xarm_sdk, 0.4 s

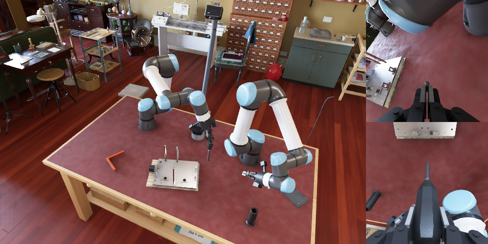R 346 200 332, -11 31 -94, -94 -34 0, 32. L 333 439 130, -41 -75 -52, -46 66 -60, 2. Camera 1371 488 1252, -72 -33 -61, -42 91 2
right.set_servo_cartesian([345.8, 200.3, 332.3, -179.8, 19.2, -70.3])
right.set_gripper_position(318)
left.set_servo_cartesian([332.9, 438.9, 129.9, -131.0, -37.7, 179.6])
left.set_gripper_position(16)

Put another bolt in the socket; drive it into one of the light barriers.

right.set_servo_cartesian([344.2, 211.1, 334.2, -179.6, 19.8, -70.2])
right.set_gripper_position(222)
left.set_servo_cartesian([346.8, 374.4, 128.5, -130.4, -54.1, 181.9])
left.set_gripper_position(0)
